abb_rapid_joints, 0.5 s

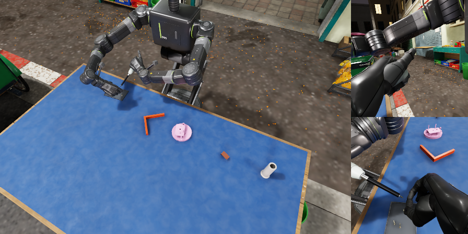R joints 73 31 -68 59 109 -99 -41, 472 -182 91, -60 -10 -80, 10 97 -20, 0, tips 18 41 106, 20 50 107, 7 44 68, -10 41 60, -21 40 54. L joints 85 13 -107 95 -5 41 105, 247 -157 154, -68 -38 -63, 7 82 -57, 0, tips 67 -95 79, 21 -45 85, 5 -36 76, -11 -33 72, -29 -45 74. Torso joints 252. Base. Camera 1132 586 1065, -52 -28 -81, -46 89 -1
T_ROB_R: MoveAbsJ [72.8,31.0,-67.6,59.3,108.7,-99.3,-40.7], vmax, fine, tool0;
T_ROB_R: g_MoveTo 0.0;
T_ROB_R: Set_thumb [17.7,40.5,106.0];
T_ROB_R: Set_index [19.6,49.7,107.1];
T_ROB_R: Set_middle [6.9,44.0,67.8];
T_ROB_R: Set_ring [-10.2,41.0,60.3];
T_ROB_R: Set_little [-21.4,40.3,54.5];
T_ROB_L: MoveAbsJ [84.7,13.4,-107.2,94.9,-4.9,41.1,105.3], vmax, fine, tool0;
T_ROB_L: g_MoveTo 0.0;
T_ROB_L: Set_thumb [67.1,-94.9,79.5];
T_ROB_L: Set_index [21.3,-44.9,84.8];
T_ROB_L: Set_middle [5.3,-36.1,76.4];
T_ROB_L: Set_ring [-10.7,-32.9,71.5];
T_ROB_L: Set_little [-28.7,-44.6,74.0];
Set_torso [252.0];
Set_base [0.0,0.0,0.0];

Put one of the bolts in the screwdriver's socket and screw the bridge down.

T_ROB_R: MoveAbsJ [75.1,28.8,-68.8,56.7,110.0,-97.9,-39.6], vmax, fine, tool0;
T_ROB_R: g_MoveTo 6.7;
T_ROB_R: Set_thumb [17.6,18.4,122.9];
T_ROB_R: Set_index [15.5,76.8,124.5];
T_ROB_R: Set_middle [5.9,42.5,69.3];
T_ROB_R: Set_ring [-10.1,40.9,63.0];
T_ROB_R: Set_little [-21.2,40.0,56.5];
T_ROB_L: MoveAbsJ [85.0,17.7,-106.6,99.6,-4.0,39.7,105.6], vmax, fine, tool0;
T_ROB_L: Set_thumb [64.8,-95.8,80.1];
T_ROB_L: Set_index [21.4,-44.9,80.6];
T_ROB_L: Set_middle [5.2,-37.1,71.5];
T_ROB_L: Set_ring [-10.8,-33.5,67.0];
T_ROB_L: Set_little [-28.8,-44.6,72.5];
Set_base [0.1,0.0,0.0];
